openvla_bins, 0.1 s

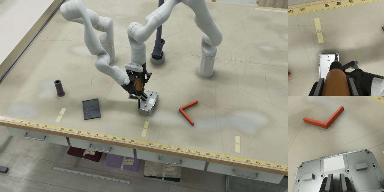R -4 3 1743, 72 61 33, -44 77 -46, 12. L -26 -71 1573, 0 70 71, -93 -26 25, 36. Camera 1328, -1 -69 -72

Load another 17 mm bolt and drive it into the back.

128 128 128 128 128 128 36 128 128 128 128 128 128 1
